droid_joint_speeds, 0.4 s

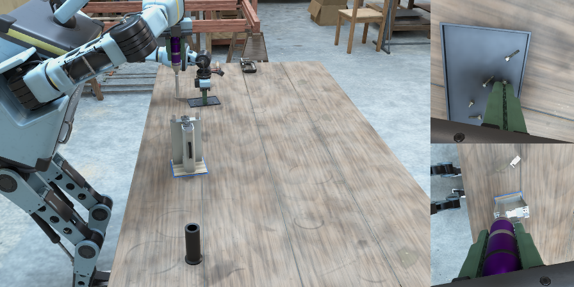R joints 139 10 -85 85 -67 101 -22, 452 6 392, -1 0 -100, 99 17 -1, 32. L joints 75 52 -52 66 -114 85 11, 549 488 15, 0 0 -100, 7 -100 0, 2. Torso joints 420. Base. Camera 533 -1383 831, 3 87 -49, 100 -4 -1

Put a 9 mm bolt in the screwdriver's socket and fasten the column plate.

[0.00, 0.00, 0.00, 0.00, 0.00, 0.00, 0.00, 1.00, 0.02, 0.02, 0.01, 0.04, 0.01, 0.04, 0.02, 0.96, 0.000, 0.000, 0.000, 0.000]
